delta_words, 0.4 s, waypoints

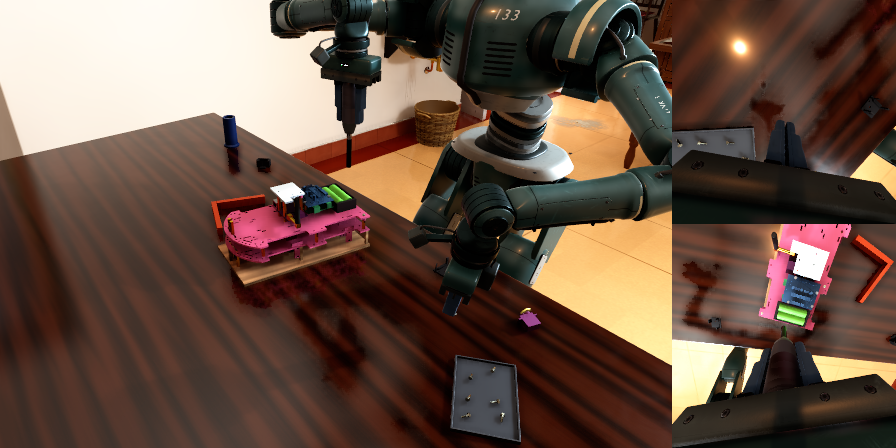R 29 357 1029, 0 100 -1, -85 0 52, 31. L 191 563 679, -10 98 19, 44 -13 89, 2. Base. Camera 634, 0 51 86, 100 0 0

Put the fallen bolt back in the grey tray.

R up 1 close 31 L right 41 down 16 near 86 tipnear 11 ccw 7 tipright 11 close 1 B500500500
